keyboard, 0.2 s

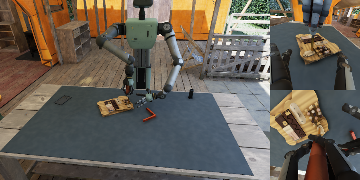R -74 828 1321, -12 99 -12, 99 12 0, 25, tips 0 -13 143, 23 -9 143, 0 30 147, -23 -2 145. L 15 895 1328, -98 21 7, 7 0 100, 126, tips 0 76 145, 23 -102 130, 0 -74 147, -23 -102 129. Base. Camera 987, 0 52 86, 100 0 0

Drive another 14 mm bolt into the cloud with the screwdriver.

R> f4 x15
